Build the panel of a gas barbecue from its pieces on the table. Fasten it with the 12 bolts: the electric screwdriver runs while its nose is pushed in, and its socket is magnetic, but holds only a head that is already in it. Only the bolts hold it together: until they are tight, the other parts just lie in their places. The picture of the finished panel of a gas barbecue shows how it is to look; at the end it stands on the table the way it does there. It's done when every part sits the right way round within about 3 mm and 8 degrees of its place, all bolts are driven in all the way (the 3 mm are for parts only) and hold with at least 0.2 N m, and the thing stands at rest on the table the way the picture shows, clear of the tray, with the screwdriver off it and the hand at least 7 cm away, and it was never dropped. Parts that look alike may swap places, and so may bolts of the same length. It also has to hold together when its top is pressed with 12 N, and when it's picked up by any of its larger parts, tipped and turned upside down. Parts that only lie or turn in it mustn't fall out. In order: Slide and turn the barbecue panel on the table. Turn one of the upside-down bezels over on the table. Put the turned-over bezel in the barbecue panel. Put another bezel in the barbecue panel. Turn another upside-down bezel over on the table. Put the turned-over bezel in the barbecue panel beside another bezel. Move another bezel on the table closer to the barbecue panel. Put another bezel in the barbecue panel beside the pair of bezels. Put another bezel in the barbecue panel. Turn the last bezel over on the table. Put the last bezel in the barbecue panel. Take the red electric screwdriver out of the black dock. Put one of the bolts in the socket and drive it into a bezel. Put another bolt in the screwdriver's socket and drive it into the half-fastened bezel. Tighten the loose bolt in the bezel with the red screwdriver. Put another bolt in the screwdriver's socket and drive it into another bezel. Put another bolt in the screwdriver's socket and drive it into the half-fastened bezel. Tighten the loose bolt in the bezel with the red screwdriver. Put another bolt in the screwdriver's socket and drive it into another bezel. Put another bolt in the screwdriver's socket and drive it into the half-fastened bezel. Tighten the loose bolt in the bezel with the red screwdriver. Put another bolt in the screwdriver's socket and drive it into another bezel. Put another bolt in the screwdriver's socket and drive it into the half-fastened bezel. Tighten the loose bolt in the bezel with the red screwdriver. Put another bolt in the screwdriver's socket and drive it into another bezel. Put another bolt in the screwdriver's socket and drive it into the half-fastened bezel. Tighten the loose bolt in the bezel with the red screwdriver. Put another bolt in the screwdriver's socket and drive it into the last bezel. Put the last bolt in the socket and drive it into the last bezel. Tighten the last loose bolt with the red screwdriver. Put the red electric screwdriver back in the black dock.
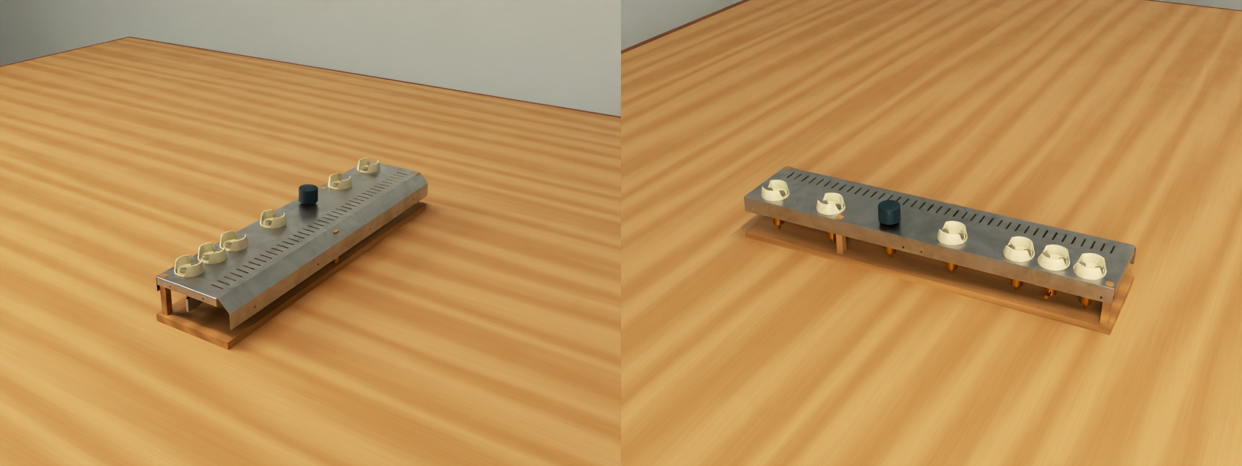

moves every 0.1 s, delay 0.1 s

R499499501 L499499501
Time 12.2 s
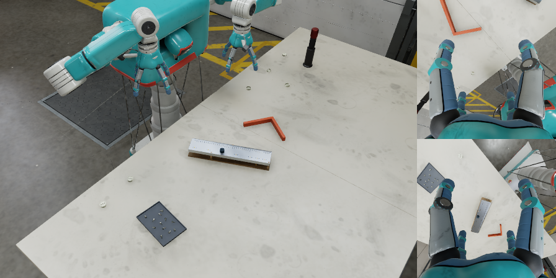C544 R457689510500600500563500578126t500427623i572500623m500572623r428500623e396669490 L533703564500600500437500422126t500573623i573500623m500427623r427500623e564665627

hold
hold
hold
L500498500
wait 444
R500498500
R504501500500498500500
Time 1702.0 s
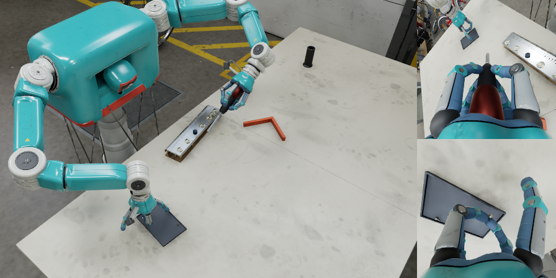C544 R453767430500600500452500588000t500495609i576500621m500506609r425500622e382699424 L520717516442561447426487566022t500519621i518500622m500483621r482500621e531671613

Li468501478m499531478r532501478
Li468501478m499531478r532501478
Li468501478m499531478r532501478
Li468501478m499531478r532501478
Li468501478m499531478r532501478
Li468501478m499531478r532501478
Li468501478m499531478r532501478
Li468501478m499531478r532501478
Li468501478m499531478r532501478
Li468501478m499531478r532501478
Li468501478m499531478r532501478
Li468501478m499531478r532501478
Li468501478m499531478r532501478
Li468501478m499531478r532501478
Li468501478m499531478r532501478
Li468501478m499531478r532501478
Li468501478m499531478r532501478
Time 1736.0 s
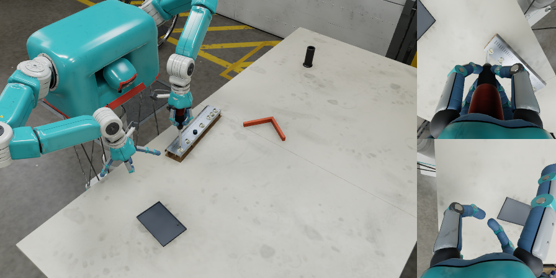C544 R439738460516598508532502405010t500488611i596500609m500512611r404500609e368672421 L478725503496600493420501560022t500519621i518500622m500483622r482500621e501633564

R469496483495503509500e481489503 Lt499479487i470501479m496531477r533501475
R474499488497502508500 Lt499479487i470501479m496531477r533501475
R484497491498502505500 Lt499479487i470501479m496531477r533501475
R490499496499501503500 Lt499479487i470501479m496531477r533501475
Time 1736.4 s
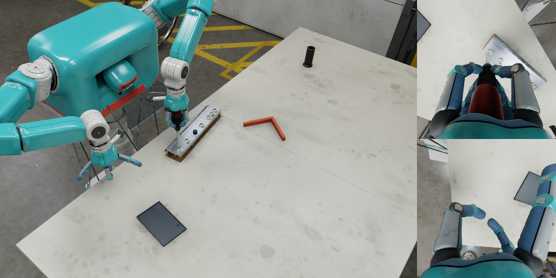C544 R424738453503600501527501404010t500488611i596500608m500512611r404500609e359668422 L477726503499600496422501562022t500519621i518500622m500483622r482500621e499634562

R496499499 Lt499479487i470501479m496531477r533501475
Lt499479487i470501479m496531477r533501475
Lt499479487i470501479m496531477r533501475
Lt499479487i469501479m496531477r533501475
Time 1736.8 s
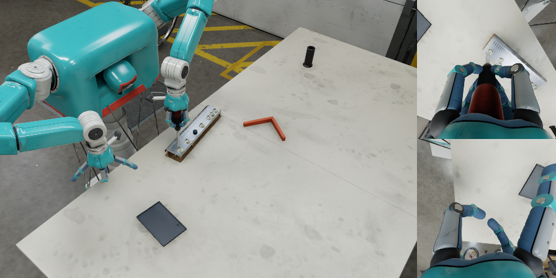C544 R422738452500600501527501404010t500488611i596500608m500512611r404500609e357668422 L477726503498600496422501562022t500519621i518500622m500483622r482500621e499634562

Lt499479487i469501479m496531477r533501475
Lt499479487i470501479m496531477r533501475
Lt499479487i469501479m496531477r533501475
Lt499479487i469501479m496531477r533501475
Lt499479487i469501479m496531477r533501475
Lt499479487i469501479m496531477r533501475
Lt499479487i469501479m496531477r533501475
Lt499479487i469501479m496531477r533501475
Lt499479487i469501479m496531477r533501475
Lt499479487i469501479m496531477r533501475
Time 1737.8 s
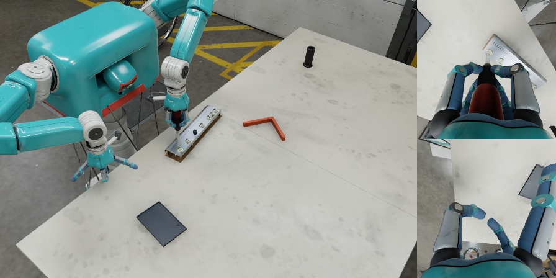C544 R422738452500600501527501404010t500488611i596500608m500512611r404500609e358668422 L477726503498600496422501562022t500519621i518500622m500483622r482500621e499634562

Lt499479487i469501479m496531477r533501475
Lt499479487i469501479m496531477r533501475
Lt499479487i469501479m496531477r533501475
Lt499479487i469501479m496531477r533501475
Lt499479487i469501479m496531477r533501475
Lt499479487i469501479m496531477r533501475
Li469501479m496531478r533501476
Li469501479m496531478r533501476
Li469501479m496531478r533501476
Li469501479m496531478r533501476
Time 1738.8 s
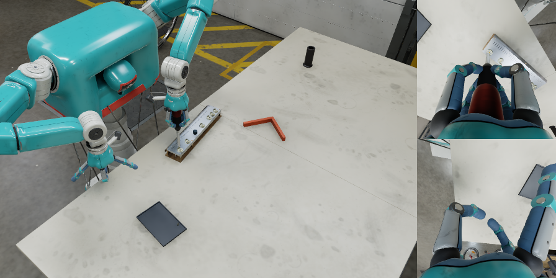C544 R422738452500600501527501404010t500488611i596500608m500512611r404500609e358668422 L477726503498600496422501562022t500519621i518500622m500483622r482500621e499634562

Li469501479m496531478r533501476
Li469501479m496531478r533501476
Li469501479m496531478r533501476
Li469501479m496531478r533501476
Li469501479m496531478r533501476
Li469501479m496531478r533501476
Li469501479m496531478r533501476
Li469501479m496531478r533501476
Li469501479m496531478r533501476
Li469501479m496531478r533501476
Li469501479m496531478r533501476
Li469501479m496531478r533501476
Li469501479m496531478r533501476
Li469501479m496531478r533501476
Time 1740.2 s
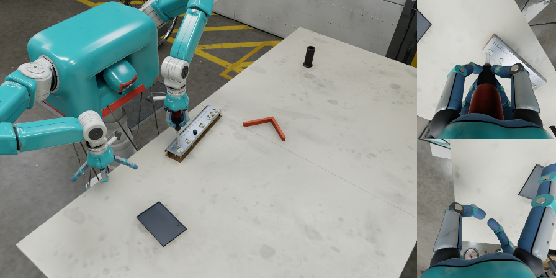C544 R422738452500600501527501404010t500488611i596500608m500512611r404500609e358668422 L477726503498600496422501562022t500519621i518500622m500483622r482500621e499634562

Li469501479m496531478r533501476
Li469501479m496531478r533501476
Li469501479m496531478r533501476
Li469501479m496531478r533501476
Li469501479m496531478r533501476
Li469501479m496531478r533501476
Li469501479m496531478r533501476
Li469501479m496531478r533501476
Li469501479m496531478r533501476
Li469501479m496531478r533501476
Li469501479m496531478r533501476
Li469501479m496531478r533501476
Li469501479m496531478r533501476
Lt499479488i469501479m496531478r533501476
Lt499479488i469501479m496531478r533501476
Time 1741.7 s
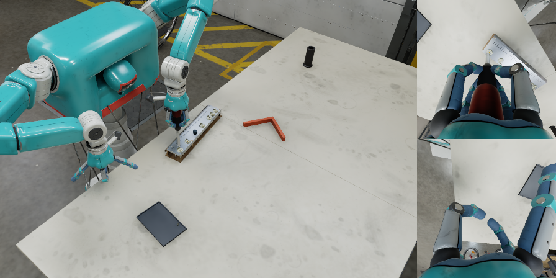C544 R422738452500600501527501404010t500488611i596500608m500512611r404500609e358668422 L477726503498600496422501562022t500519621i518500622m500483622r482500621e499634562

Li469501479m496531478r533501476
Li469501479m496531478r533501476
Lt499479487i469501478m496531477r533501475
Lt499479487i469501478m496531477r533501475
Li469501479m496531478r533501476
Li469501479m496531478r533501476
Li469501479m496531478r533501476
Li469501479m496531478r533501476
Li469501479m496531478r533501476
Li469501479m496531478r533501476
Li469501479m496531478r533501476
Li469501479m496531478r533501476
L499498501i469501479m496531478r533501476
L499500501i469501479m496531478r533501476
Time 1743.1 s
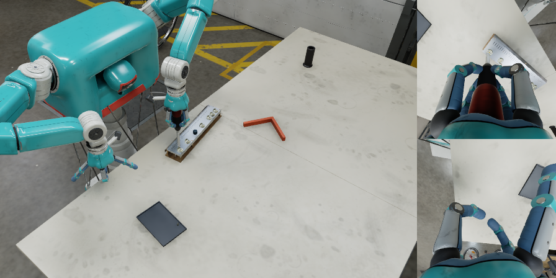C544 R422738452500600501527501404010t500488611i596500608m500512611r404500609e358668422 L477726503498600496422501562022t500519621i518500622m500483622r482500621e499634562

L499503500i469501479m496531478r533501476
L499503500i469501479m496531478r533501476
L499503501i469501479m496531478r533501476
L500503501i469501479m496531478r533501476
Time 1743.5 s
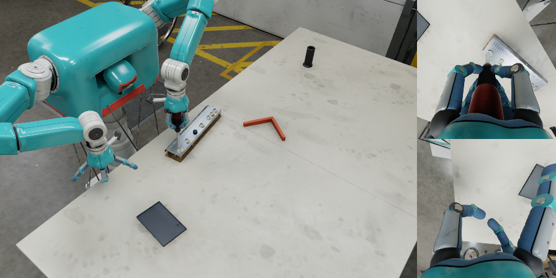C544 R422738452500600501527501404010t500488611i596500608m500512611r404500609e358668422 L477728503498600496422501562022t500519621i518500622m500483622r482500621e499635561

L500503501i469501479m496531478r533501476
L500502500i469501479m496531478r533501476
L499502501i469501479m496531478r533501476
Li469501479m496531478r533501476
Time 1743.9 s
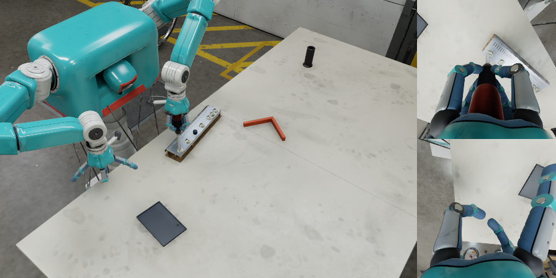C544 R422738452500600501527501404010t500488611i596500608m500512611r404500609e358668422 L477730503498600496422501562022t500519621i518500622m500483622r482500621e499636561

Li469501479m496531478r533501476
L500497500i469501479m496531478r533501476
Li469501479m496531478r533501476
Li469501479m496531478r533501476
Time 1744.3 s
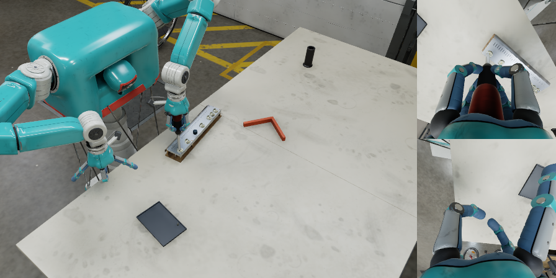C544 R422738452500600501527501404010t500488611i596500608m500512611r404500609e358668422 L477731503498600496422501562022t500519621i518500622m500483622r482500621e499636560

Li469501479m496531478r533501476
Li469501479m496531478r533501476
Li469501479m496531478r533501476
Li469501479m496531478r533501476
Li469501479m496531478r533501476
Li469501479m496531478r533501476
Li469501479m496531478r533501476
Li469501479m496531478r533501476
Li469501479m496531478r533501476
Li469501479m496531478r533501476
Li469501479m496531478r533501476
Li469501479m496531478r533501476
Li469501479m496531478r533501476
Li469501479m496531478r533501476
Li469501479m496531478r533501476
Li469501479m496531478r533501476
Li469501479m496531478r533501476
Lt499479487i469501478m496531478r533501476
Lt499479487i469501478m496531478r533501476
Lt499479487i469501478m496531478r533501476
Li469501479m496531478r533501476
Lt499479487i469501478m496531478r533501476
Lt499479487i469502478m496531478r533501476
Lt499479487i469502478m496531478r533501476
Lt499479487i469502478m496531478r533501476
Lt499479487i469502478m496531478r533501476
Lt499479487i469502478m496531478r533501476
Lt499479487i469502478m496531478r533501476
Lt499479487i469502478m496531478r533501476
Lt499479487i469502478m496531478r533501476
Lt499479487i469502478m496531478r533501476
Lt499479487i469502478m496531478r533501476
Lt499479487i469502478m496531478r533501476
Lt499479487i469502478m496531478r533501476
Lt499479487i469502478m496531478r533501476
Lt499479487i469502478m496531478r533501476
Lt499479487i469502478m496531478r533501476
Lt499479487i469502478m496531478r533501476
Lt499479487i469502478m496531478r533501476
Lt499479487i469502478m496531478r533501476
Lt499479487i469502478m496531478r533501476
Lt499479487i469502478m496531478r533501476
Lt499479487i469502478m496531478r533502476
L499499501t499479487i469502478m496531478r533502476
L499500501t499479487i469502478m496531478r533502476
L499501501t499479487i469502478m496531478r533502476
L499500501t499479487i469502478m496531478r533502476
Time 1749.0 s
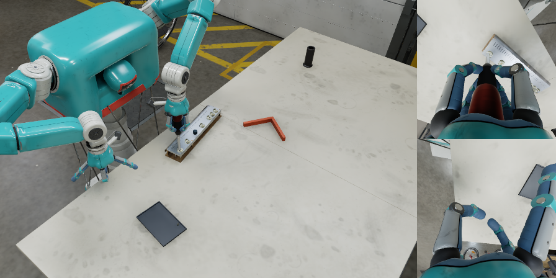C544 R422738452500600501527501404010t500488611i596500608m500512611r404500609e358668422 L477731503498600496422501562022t500519621i518500622m500483622r482500621e499636560

L498500501t499479487i469502478m496531478r533502476
L498500500t499479487i469502478m496531478r533502476
L499500500t499479487i469502478m496531478r533502476
L500500501t499479487i469502478m496531478r533502476
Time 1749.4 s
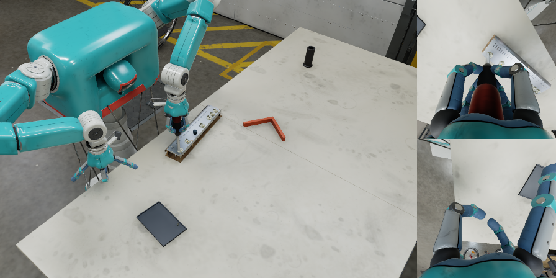C544 R422738452500600501527501404010t500488611i596500608m500512611r404500609e358668422 L476732503498600496422501562022t500519621i518500622m500483622r482500621e499637560

Lt499479487i469502478m496531478r533502476
Lt499479487i469502478m496531478r533502476
Lt499479487i469502478m496531478r533502476
Lt499479487i469502478m496531478r533502476
Lt499479487i469502478m496531478r533502476
Lt499479487i469502478m496531478r533502476
Lt499479487i469502478m496531478r533502476
Lt499479487i469502478m496531478r533502476
Lt499479487i469502478m496531478r533502476
Lt499479487i469502478m496531478r533502476
Lt499479487i469502478m496531478r533502476
Lt499479487i469502478m496531478r533502476
Lt499479487i469502478m496531478r533502476
Lt499479487i469502478m496531478r533502476
Lt499479487i469502478m496531478r533502476
Lt499479487i469502478m496531478r533502476
Lt499479487i469502478m496531478r533502476
Lt499479487i469502478m496531478r533502476
Lt499479487i469502478m496531478r533502476
Lt499479487i469502478m496531478r533502476
Lt499479487i469502478m496531478r533502476
Lt499479487i469502478m496531478r533502476
Lt499479487i469502478m496531478r533502476
Lt499479487i469502478m496531478r533502476
Lt499479487i469502478m496531478r533502476
Lt499479487i469502478m496531478r533502476
Lt499479487i469502478m496531478r533502476
Lt499479487i469502478m496531478r533502476
Lt499479487i469502478m496531478r533502476
Lt499479487i469502478m496531478r533502476
Lt499479487i469502478m496531478r533502476
Lt499479487i469502478m496531478r533502476
Lt499479487i469502478m496531478r533502476
Lt499479487i469502478m496531478r533502476
Lt499479487i469502478m496531478r533502476
Lt499479487i469502478m496531478r533502476
Lt499479487i469502478m496531478r533502476
Lt499479487i469502478m496531478r533502476
Lt499479487i469502478m496531478r533502476
Lt499479487i469502478m496531478r533502476
Lt499479487i469502478m496531478r533502476
Lt499479487i469502478m496531478r533502476
Lt499479487i469502478m496531478r533502476
Lt499479487i469502478m496531478r533502476
L500499501t499479487i469502478m496531478r533502476
L501499502t499479487i469502478m496531478r533502476
L502498502t499479487i469502478m496531478r533502476
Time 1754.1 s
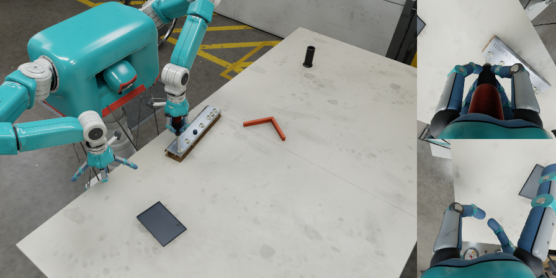C544 R422738452500600501527501404010t500488611i596500608m500512611r404500609e358668422 L477732503498600496422501562022t500519621i518500622m500483622r482500621e499637560

L502498501t499479487i469502478m496531478r533502476
L501497500500500500500t499479487i469502478m496531478r533502476
Lt499479487i469502478m496531478r533502476
L499497500t499479487i469502478m496531478r533502476
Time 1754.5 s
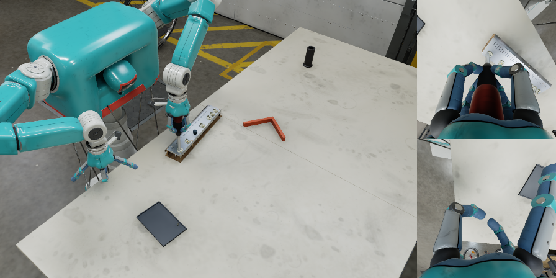C544 R422738452500600501527501404010t500488611i596500608m500512611r404500609e358668422 L477733503498600496422501562022t500519621i518500622m500483622r482500621e500637560

L498498500t499479487i469502478m496531478r533502476
L497498500t499479487i469502478m496531478r533502476
Lt499479487i469502478m496531478r533502476
Lt499479487i469502478m496531478r533502476
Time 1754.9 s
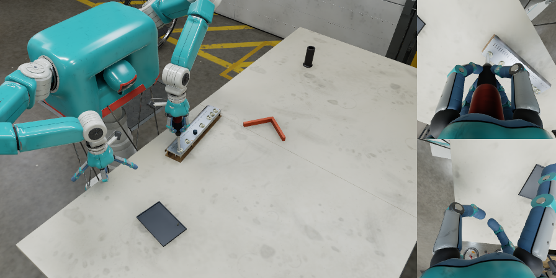C544 R422738452500600501527501404010t500488611i596500608m500512611r404500609e358668422 L477733503498600496422501562022t500519621i518500622m500483622r482500621e500637560

Lt499479487i469502478m496531478r533502476
Lt499479487i469502478m496531478r533502476
Lt499479487i469502478m496531478r533502476
Lt499479487i469502478m496531478r533502476
Lt499479487i469502478m496531478r533502476
Lt499479487i469502478m496531478r533502476
Lt499479487i469502478m496531478r533502476
Lt499479487i469502478m496531478r533502476
Lt499479487i469502478m496531478r533502476
Lt499479487i469502478m496531478r533502476
Lt499479487i469502478m496531478r533502476
Lt499479487i469502478m496531478r533502476
Lt499479487i469502478m496531478r533502476
Lt499479487i469502478m496531478r533502476
Lt499479487i469502478m496531478r533502476
Lt499479487i469502478m496531478r533502476
Lt499479487i469502478m496531478r533502476
Lt499479487i469502478m496531478r533502476
Lt499479487i469502478m496531478r533502476
Lt499479487i469502478m496531478r533502476
Lt499479487i469502478m496531478r533502476
Lt499479487i469502478m496531478r533502476
Lt499479487i469502478m496531478r533502476
Lt499479487i469502478m496531478r533502476
Lt499479487i469502478m496531478r533502476
Lt499479487i469502478m496531478r533502476
Lt499479487i469502478m496531478r533502476
Lt499479487i469502478m496531478r533502476
Lt499479487i469502478m496531478r533502476
Lt499479487i469502478m496531478r533502476
Lt499479487i469502478m496531478r533502476
Lt499479487i469502478m496531478r533502476
Lt499479487i469502478m496531478r533502476
Lt499479487i469502478m496531478r533502476
Lt499479487i469502478m496531478r533502476
Lt499479487i469502478m496531478r533502476
Lt499479487i469502478m496531478r533502476
Lt499479487i469502478m496531478r533502476
Lt499479487i469502478m496531478r533502476
Lt499479487i469502478m496531478r533502476
Lt499479487i469502478m496531478r533502476
L499499500t499479487i469502478m496531478r533502476
L500501500t499479487i469502478m496531478r533502476
L500502501t499479487i469502478m496531478r533502476
L499503501t499479487i469502478m496531478r533502476
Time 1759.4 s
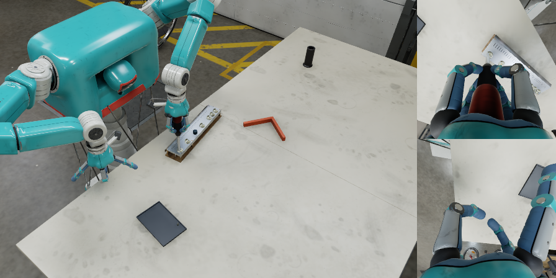C544 R422738452500600501527501404010t500488611i596500608m500512611r404500609e358668422 L477733503498600496422501562022t500519621i518500622m500483622r482500621e500637560

Lt499479487i469502478m496531478r533502476
Li469502478m496531478r533502477
Lt499479488i469502478m496531478r533502477
Lt499479487i469502478m496531478r533502476
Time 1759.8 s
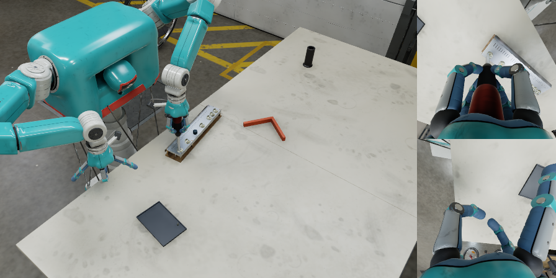C544 R422738452500600501527501404010t500488611i596500608m500512611r404500609e358668422 L477733503498600496422501562022t500519621i518500622m500483622r482500621e500637559

Lt499479487i469502478m496531478r533502476
Lt499479487i469502478m496531478r533502476
Lt499479487i469502478m496531478r533502476
Lt499479488i469502478m496531478r533502477
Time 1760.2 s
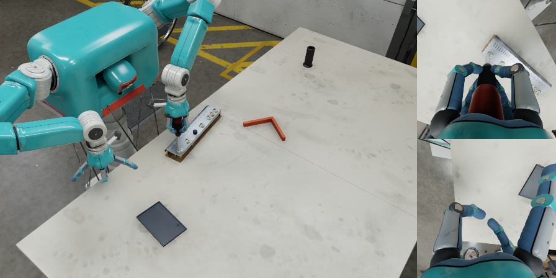C544 R422738452500600501527501404010t500488611i596500608m500512611r404500609e358668422 L477733503498600496422501562022t500519621i518500622m500483622r482500621e500637559

Lt499479488i469502478m496531478r533502477
Lt499479487i469502478m496531478r533502476
Lt499479487i469502478m496531478r533502476
Lt499479487i469502478m496531478r533502476
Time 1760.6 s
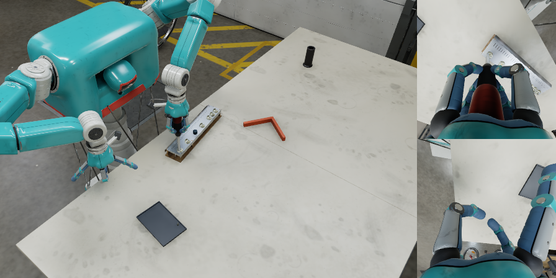C544 R422738452500600501527501404010t500488611i596500608m500512611r404500609e358668422 L477733503498600496422501562022t500519621i518500622m500483622r482500621e499637559

Lt499479487i469502478m496531478r533502476
Lt499479487i469502478m496531478r533502476
Lt499479488i469502478m496531478r533502477
Lt499479488i469502478m496531478r533502477
Lt499479487i469502478m496531478r533502476
Lt499479487i469502478m496531478r533502476
L500500501t499479487i469502478m496531478r533502476
L500499500t499479487i469502478m496531478r533502476
L499499500t499479487i469502478m496531478r533502476
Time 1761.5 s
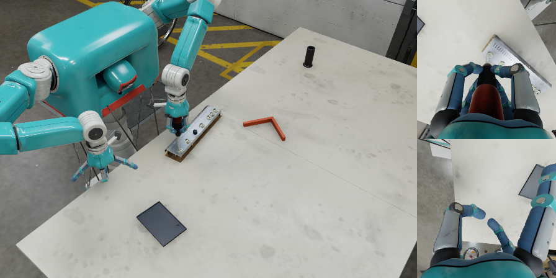C544 R422738452500600501527501404010t500488611i596500608m500512611r404500609e358668422 L477733503498600496422501562022t500519621i518500622m500483622r482500621e500637560

Lt499479487i469502478m496531478r533502476
Lt499479488i469502478m496531478r533502477
Lt499479488i469502478m496531478r533502477
Lt499479487i469502478m496531478r533502476
Lt499479487i469502478m496531478r533502476
Lt499479487i469502478m496531478r533502476
Lt499479487i469502478m496531478r533502476
Lt499479487i469502478m496531478r533502476
Lt499479487i469502478m496531478r533502476
Lt499479488i469502478m496531478r533502477
Lt499479488i469502478m496531478r533502477
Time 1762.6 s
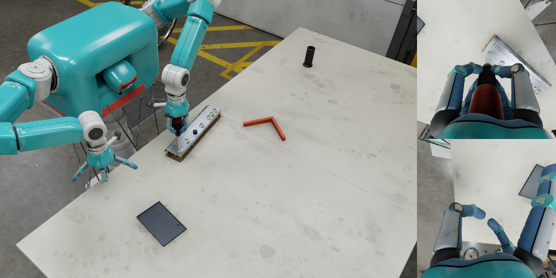C544 R422738452500600501527501404010t500488611i596500608m500512611r404500609e358668422 L477733503498600496422501562022t500519621i518500622m500483621r482500621e500637559

Lt499479487i469502478m496531478r533502476
Lt499479487i469502478m496531478r533502476
Lt499479487i469502478m496531478r533502476
Lt499479487i469502478m496531478r533502476
Lt499479487i469502478m496531478r533502476
Lt499479488i469502478m496531478r533502477
Lt499479488i469502478m496531478r533502477
Lt499479487i469502478m496531478r533502476
Lt499479487i469502478m496531478r533502476
Lt499479487i469502478m496531478r533502476
Lt499479487i469502478m496531478r533502476
Lt499479487i469502478m496531478r533502476
Lt499479488i469502478m496531478r533502477
Lt499479488i469502478m496531478r533502477
Lt499479487i469502478m496531478r533502476
Lt499479487i469502478m496531478r533502476
Lt499479487i469502478m496531478r533502476
Lt499479487i469502478m496531477r533502476
Lt499479487i469502478m496531477r533502476
Lt499479487i469502478m496531478r533502476
Lt499479487i469502478m496531478r533502476
Lt499479487i469502478m496531478r533502476
Lt499479487i469502478m496531477r533502476
Lt499479487i469502478m496531477r533502476
Lt499479487i469502478m496531478r533502476
Lt499479487i469502478m496531478r533502476
Lt499479487i469502478m496531478r533502476
Lt499479487i469502478m496531477r533502476
Lt499479487i469502478m496531477r533502476
Lt499479487i469502478m496531478r533502476
Lt499479487i469502478m496531478r533502476
L500501501t499479487i469502478m496531478r533502476
L500502501t499479487i469502478m496531477r533502476
L500502501t499479487i469502478m496531478r533502476
L499502501t499479487i469502478m496531478r533502476
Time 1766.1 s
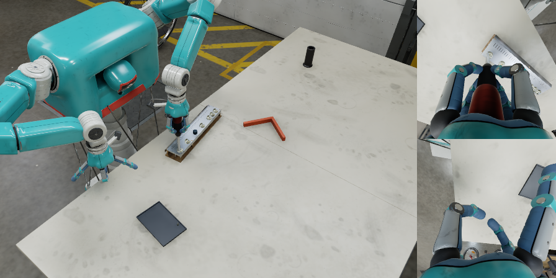C544 R422738452500600501527501404010t500488611i596500608m500512611r404500609e358668422 L477733503498600496422501562022t500519621i518500622m500483621r482500621e500638559

L499502500t499479487i469502478m496531478r533502476
Lt499479488i469502478m496531478r533502477
Lt499479487i469502478m496531478r533502477
Lt499479487i469502478m496531478r533502477
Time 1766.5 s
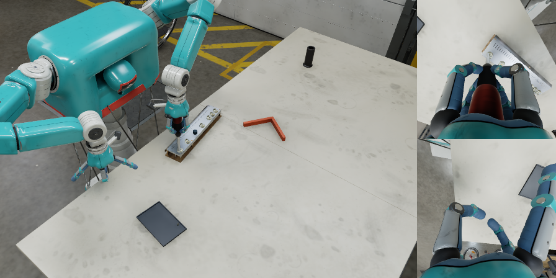C544 R422738452500600501527501404010t500488611i596500608m500512611r404500609e358668422 L477733503498600496422501562022t500519621i518500622m500483621r482500621e500638559

Lt499479487i469502478m496531478r533502477
Lt499479487i469502478m496531477r533502476
Lt499479487i469502478m496531477r533502476
L500501501t499479487i469502478m496531478r533502477
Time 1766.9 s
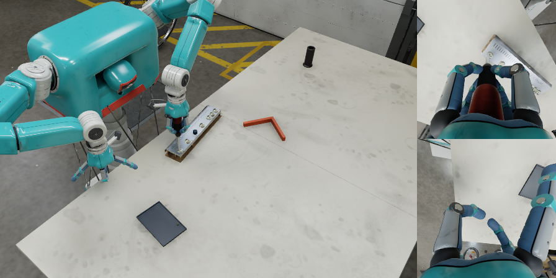C544 R422738452500600501527501404010t500488611i596500608m500512611r404500609e358668422 L477733503498600496422501562022t500519621i518500622m500483621r482500621e500638559

Lt499479487i469502478m496531478r533502477
Lt499479487i469502478m496531478r533502476
Lt499479487i469502478m496531478r533502476
Lt499479487i469502478m496531478r533502476
Lt499479487i469502478m496531478r533502476
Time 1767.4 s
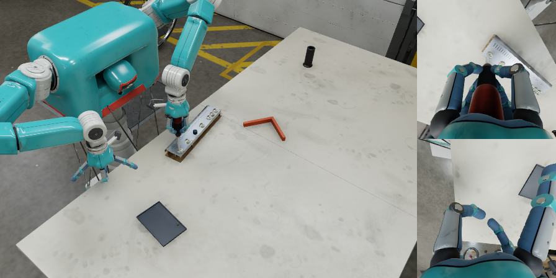C544 R422738452500600501527501404010t500488611i596500608m500512611r404500609e358668422 L477733503498600496422501562022t500519621i518500622m500483621r482500621e500638559

Lt499479487i469502478m496531478r533502476
Lt499479487i469502478m496531478r533502476
Lt499479487i469502478m496531478r533502476
Lt499479487i469502478m496531478r533502476
Lt499479487i469502478m496531478r533502476
L499499501t499479487i469502478m496531478r533502476
Lt499479487i469502478m496531478r533502476
Lt499479487i469502478m496531478r533502476
Lt499479487i469502478m496531478r533502476
Lt499479487i469502478m496531478r533502476
Lt499479487i469502478m496531478r533502476
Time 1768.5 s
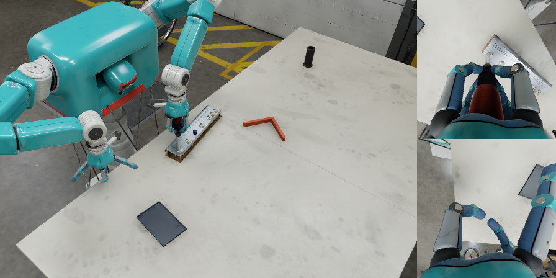C544 R422738452500600501527501404010t500488611i596500608m500512611r404500609e358668422 L477733503498600496422501562022t500519621i518500622m500483621r482500621e500638560

Lt499479487i469502478m496531478r533502476
Lt499479487i469502478m496531478r533502476
Lt499479487i469502478m496531478r533502476
Lt499479487i469502478m496531478r533502476
Lt499479487i469502478m496531478r533502476
Lt499479487i469502478m496531478r533502476
Lt499479487i469502478m496531478r533502476
Lt499479487i469502478m496531478r533502476
Lt499479487i469502478m496531478r533502476
Lt499479487i469502478m496531478r533502476
Lt499479487i469502478m496531478r533502476
Lt499479487i469502478m496531478r533502476
Lt499479487i469502478m496531478r533502476
Lt499479487i469502478m496531478r533502476
Lt499479487i469502478m496531478r533502476
Lt499479487i469502478m496531478r533502476
Lt499479487i469502478m496531478r533502476
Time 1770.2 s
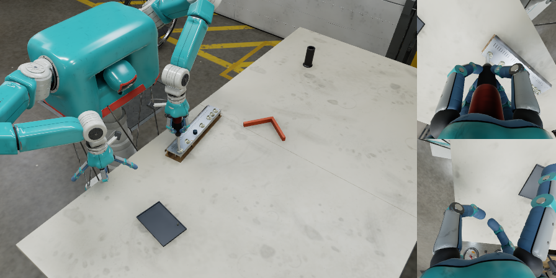C544 R422738452500600501527501404010t500488611i596500608m500512611r404500609e358668422 L477733503498600496422501562022t500519621i518500622m500483621r482500621e500638559

Lt499479487i469502478m496531478r533502476
Lt499479487i469502478m496531478r533502476
Lt499479487i469502478m496531478r533502476
Lt499479487i469502478m495531478r533502476
Lt499479487i469502478m495531478r533502476
Lt499479487i469502478m495531478r533502476
Lt499479487i469502478m495531478r533502476
Lt499479487i469502478m495531478r533502476
Lt499479487i469502478m495531478r533502476
Lt499479487i469502478m495531478r533502476
Lt499479487i469502478m495531478r533502476
Lt499479487i469502478m495531478r533502476
Lt499479487i469502478m495531478r533502476
Lt499479487i469502478m495531478r533502476
Lt499479487i469502478m495531478r533502476
Lt499479487i469502478m495531478r533502476
Lt499479487i469502478m495531478r533502476
Lt499479487i469502478m495531478r533502476
Lt499479487i469502478m495531478r533502476
Lt499479487i469502478m495531478r533502476
Lt499479487i469502478m495531478r533502476
Lt499479487i469502478m495531478r533502476
Lt499479487i469502478m495531478r533502476
Lt499479487i469502478m495531478r533502476
Lt499479487i469502478m495531478r533502476
Lt499479487i469502478m495531478r533502476
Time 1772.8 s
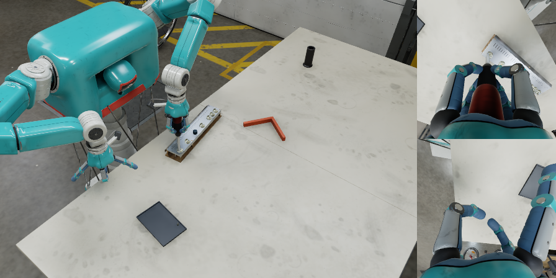C544 R422738452500600501527501404010t500488611i596500608m500512611r404500609e358668422 L477733503498600496422501562022t500519621i518500622m500483621r482500621e500638559

Lt499479487i469502478m495531478r533502476
Lt499479487i469502478m495531478r533502476
Lt499479487i469502478m495531478r533502476
Lt499479487i469502478m495531478r533502476
Lt499479487i469502478m495531478r533502476
Lt499479487i469502478m495531478r533502476
Lt499479487i469502478m495531478r533502476
Lt499479487i469502478m495531478r533502476
Lt499479487i469502478m495531478r533502476
Lt499479487i469502478m495531478r533502476
Lt499479487i469502478m495531478r533502476
Lt499479487i469502478m495531478r533502476
Lt499479487i469502478m495531478r533502476
Lt499479487i469502478m495531478r533502476
Lt499479487i469502478m495531478r533502476
Lt499479487i469502478m495531478r533502476
Lt499479487i469502478m495531478r533502476
Lt499479487i469502478m495531478r533502476
Lt499479487i469502478m495531478r533502476
Lt499479487i469502478m495531478r533502476
Lt499479487i469502478m495531478r533502476
Lt499479487i469502478m495531478r533502476
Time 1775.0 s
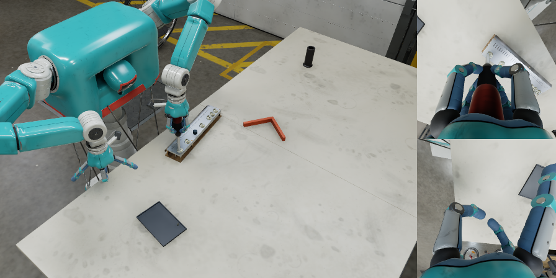C544 R422738452500600501527501404010t500488611i596500608m500512611r404500609e358668422 L477733503498600496422501562022t500519621i518500622m500483621r482500621e500638559

Lt499479487i469502478m495531478r533502476
Lt499479487i469502478m495531478r533502476
Lt499479487i469502478m495531478r533502476
Lt499479488i469502478m495531478r533502477
Lt499479488i469502478m495531478r533502477
Lt499479487i469502478m495531478r533502476
Lt499479487i469502478m495531478r533502476
Lt499479487i469502478m495531478r533502476
Lt499479487i469502478m495531478r533502476
Lt499479487i469502478m495531478r533502476
Lt499479487i469502478m495531478r533502476
Lt499479487i469502478m495531478r533502476
Lt499479487i469502478m495531478r533502476
Lt499479487i469502478m495531478r533502476
Lt499479487i469502478m495531478r533502476
Lt499479487i469502478m495531478r533502476
Lt499479487i469502478m495531478r533502476
Lt499479487i469502478m495531478r533502476
Lt499479487i469502478m495531478r533502476
Lt499479487i469502478m495531478r533502476
Lt499479488i469502478m495531478r533502477
Lt499479488i469502478m495531478r533502477
Lt499479487i469502478m495531478r533502476
Lt499479487i469502478m495531478r533502476
Lt499479487i469502478m495531478r533502476
Lt499479487i469502478m495531478r533502476
Lt499479487i469502478m495531478r533502476
Lt499479487i469502478m495531478r533502476
Lt499479487i469502478m495531478r533502476
Lt499479487i469502478m495531478r533502476
Lt499479487i469502478m495531478r533502476
Lt499479487i469502478m495531478r533502476
Lt499479487i469502478m495531478r533502476
Lt499479488i469502478m495531478r533502477
Lt499479488i469502478m495531478r533502477
Lt499479487i469502478m495531478r533502476
Lt499479487i469502478m495531478r533502476
Lt499479487i469502478m495531478r533502476
Lt499479487i469502478m495531478r533502476
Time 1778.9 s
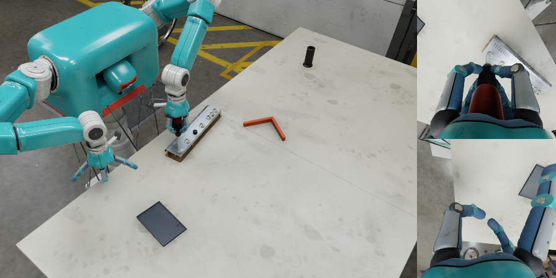C544 R422738452500600501527501404010t500488611i596500608m500512611r404500609e358668422 L477733503498600496422501562022t500519621i518500622m500483621r482500621e500638560

Lt499479487i469502478m495531478r533502476
Lt499479487i469502478m495531478r533502476
Lt499479488i469502478m495531478r533502477
Lt499479488i469502478m495531478r533502477
Lt499479487i469502478m495531478r533502476
Lt499479487i469502478m495531478r533502476
Lt499479487i469502478m495531478r533502476
R501499500499501500500t500499500 L500499501t499479487i469502478m495531478r533502476
R505500498499504500500 Lt499479487i469502478m495531478r533502476
R512502494500507500500t500497500m500503500 L501499502498500501500t499479487i469502478m495531478r533502476
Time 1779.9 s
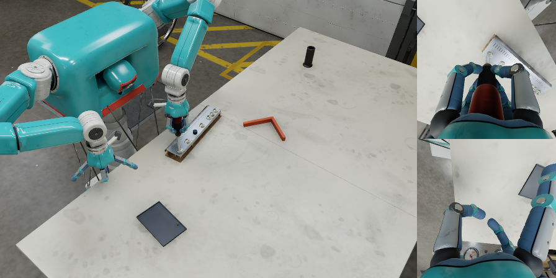C544 R422738452500600500526500403010t500488611i596500608m500512611r404500609e358668422 L477733503498600496422501562022t500519621i518500622m500483622r482500621e500637560

R522506489500512500500 L502499505496500502500t499479487i469502478m495531478r533502476
R531510486500518500500t500496500m500505500 L504499508494500504500t499479487i469502478m495530478r533502476e509496513
R537513482500522500500t500497500 L506499510491500506500t499479487i469502478m495531478r533502476
R540516480500523500500t500496500m500505500 L507500512489500506500t499479487i469502478m495531478r533502476
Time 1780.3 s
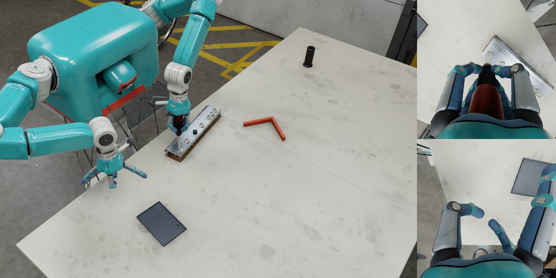C544 R431741447500600500508500400016t500485611i596500608m500515611r404500609e366671421 L478733505495599491422502562022t500519621i518500622m500483621r482500621e502636563

R541518481500524500500t500497500 L507501513488500507500t499479487i469502478m495530478r533502476
R541519482499524499500t500497500m500503500 L507502513488500507500t499479487i469502478m495530478r533502476
R541520481499524499500t500498500 L507503512489500507500t499479487i469502478m495530478r533502476
R541521481499523499500t500498500m500502500 L506503511490500506500t499479487i469502478m495530478r533502476
